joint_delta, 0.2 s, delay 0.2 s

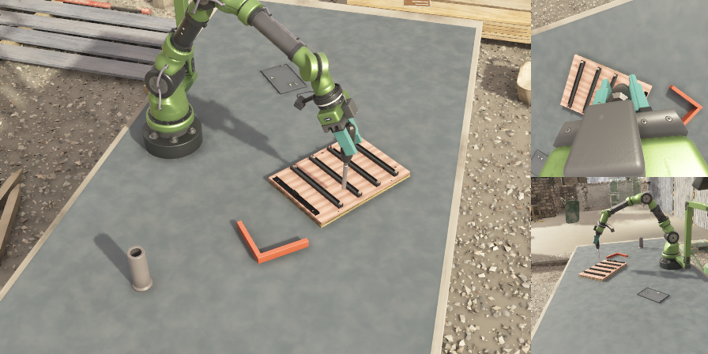R joints 1 25 -20 88 10 49 -40, 534 -129 200, 47 -2 -88, -7 -100 -1, 34. Camera 716 -1380 1203, -23 71 -66, 96 29 -2

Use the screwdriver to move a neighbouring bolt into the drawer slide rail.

R505506505512513479496466
